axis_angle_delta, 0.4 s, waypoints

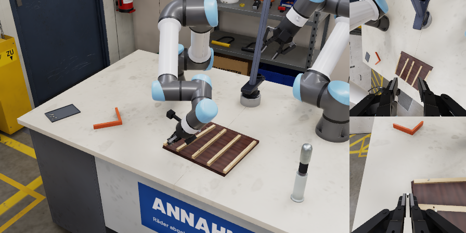R 566 -98 78, -11 -62 -78, -99 15 3, 6. L 209 143 386, 13 -48 -87, -23 84 -50, 42. Camera 1658 631 1026, -71 -46 -54, -54 84 -2

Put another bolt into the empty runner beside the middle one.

right position: -0.8 14.4 -0.5; rotation: -0.96 0.07 0.25 10.2; gripper: 0.5
left rotation: -0.92 0.30 -0.24 0.1
